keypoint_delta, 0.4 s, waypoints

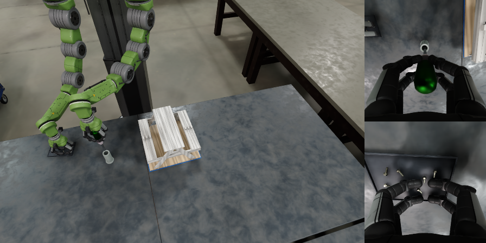R -705 1150 676, 1 100 -6, 99 0 13, 9, tips 19 -12 129, 18 13 129, -18 12 130, -18 -12 130. L -422 907 618, 0 100 0, 100 0 1, 10, tips 19 13 143, 18 -13 143, -18 -13 143, -18 13 143. Base. Camera 1909, 0 78 62, 100 0 0

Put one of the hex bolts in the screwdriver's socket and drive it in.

R500505502509500500493500498t500504499i500494498m500493496r500506496 L500499500489500499510500499t499484492i500528485m500526485r500472485 B500500500
